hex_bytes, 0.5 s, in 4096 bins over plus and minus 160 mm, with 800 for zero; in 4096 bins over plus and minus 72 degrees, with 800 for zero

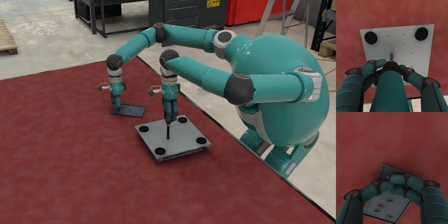R -216 899 1507, 0 100 0, -28 0 96, 0, tips 0 -5 128, 12 5 130, -12 4 130. L 18 763 1234, 0 100 0, -31 0 95, 22, tips 0 20 145, 12 -19 146, -12 -20 146. Base. Camera 913, 1 52 86, 100 -2 0

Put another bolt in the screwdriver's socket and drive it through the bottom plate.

800800800800800800FFF800800800800800800800800800803807808800800800F1C800800800800800800800800800800800800
